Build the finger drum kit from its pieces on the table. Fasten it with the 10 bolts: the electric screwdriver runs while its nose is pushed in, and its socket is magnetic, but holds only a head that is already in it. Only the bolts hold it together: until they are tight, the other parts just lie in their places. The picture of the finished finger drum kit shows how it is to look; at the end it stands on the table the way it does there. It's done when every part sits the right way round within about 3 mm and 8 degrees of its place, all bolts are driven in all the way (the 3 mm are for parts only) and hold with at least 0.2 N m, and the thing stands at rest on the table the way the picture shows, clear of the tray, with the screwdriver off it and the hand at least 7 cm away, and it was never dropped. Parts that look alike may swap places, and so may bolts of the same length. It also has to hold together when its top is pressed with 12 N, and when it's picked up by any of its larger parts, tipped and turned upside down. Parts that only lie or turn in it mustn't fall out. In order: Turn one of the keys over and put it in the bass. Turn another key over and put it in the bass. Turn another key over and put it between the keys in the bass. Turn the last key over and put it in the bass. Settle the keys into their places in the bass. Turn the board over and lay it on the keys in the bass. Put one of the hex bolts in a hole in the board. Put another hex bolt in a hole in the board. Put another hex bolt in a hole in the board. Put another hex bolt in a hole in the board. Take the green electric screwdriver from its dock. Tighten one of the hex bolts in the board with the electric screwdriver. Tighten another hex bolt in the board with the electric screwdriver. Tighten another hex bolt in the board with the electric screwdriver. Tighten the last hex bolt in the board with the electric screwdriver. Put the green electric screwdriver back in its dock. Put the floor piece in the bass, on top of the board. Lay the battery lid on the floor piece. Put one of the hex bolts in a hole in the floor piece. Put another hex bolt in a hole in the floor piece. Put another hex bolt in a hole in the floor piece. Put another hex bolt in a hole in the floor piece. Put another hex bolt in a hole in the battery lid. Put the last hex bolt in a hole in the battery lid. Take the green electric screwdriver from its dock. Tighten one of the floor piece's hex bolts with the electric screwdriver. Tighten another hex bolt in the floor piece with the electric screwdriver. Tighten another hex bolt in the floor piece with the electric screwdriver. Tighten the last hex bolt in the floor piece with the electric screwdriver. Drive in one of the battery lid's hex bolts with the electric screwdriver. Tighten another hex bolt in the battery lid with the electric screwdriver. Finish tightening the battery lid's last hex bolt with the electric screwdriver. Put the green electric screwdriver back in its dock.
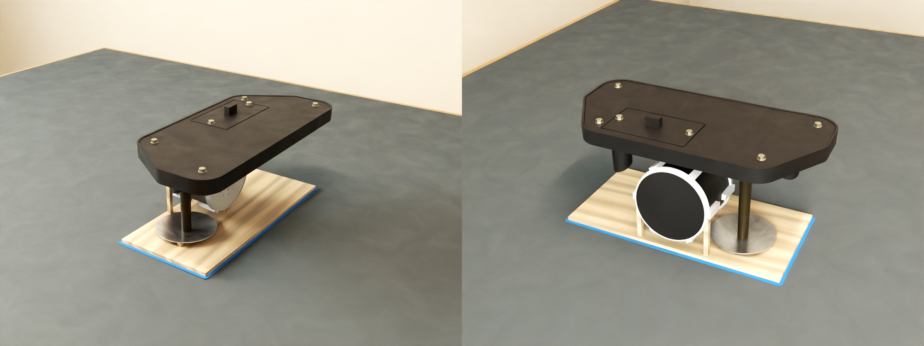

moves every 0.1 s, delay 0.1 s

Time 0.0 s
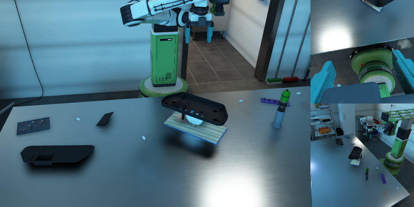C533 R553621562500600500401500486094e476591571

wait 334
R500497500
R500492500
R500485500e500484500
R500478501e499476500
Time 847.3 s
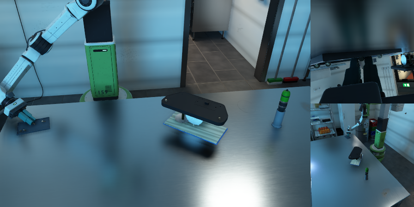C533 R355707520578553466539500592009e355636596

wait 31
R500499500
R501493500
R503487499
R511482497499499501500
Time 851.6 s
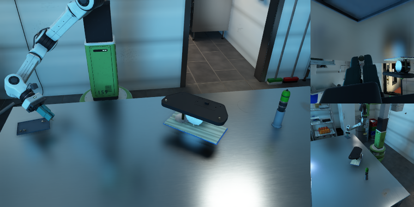C533 R389693510573559466527521594008e358637609

R552488485491492508500e502506492
R552489486491492509500
R551488486490492509500
R551488487490491510500
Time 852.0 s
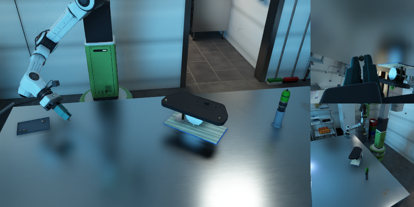C533 R413688503568564465510539592008e358639603

R552488488490491510500e498501473
R553488489490490510500
R553488489490490510500e501503463
R552488490490489511500
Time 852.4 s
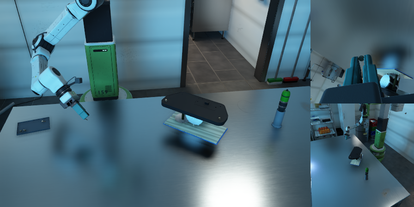C533 R436683498563569465490552585008e357639590

R552488491490489511500e509505455
R553488492490488512500
R554488493490487512500e520506450
R553489494490487512500
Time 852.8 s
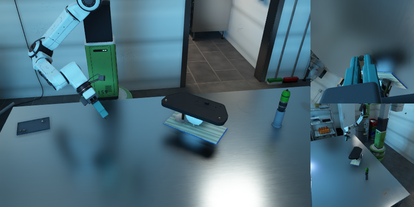C533 R456679494558574465470559575008e363641569

R553490495490487512500
R554490497490486513500e533499443
R554490498491485513500
R554490499491485513500e543491444
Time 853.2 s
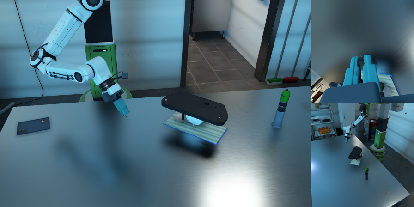C533 R478674493551579465445560557008e376640545

R553490500491484514500
R554490503491484514500
R554490505492484513500e555480452
R554490507493483513500
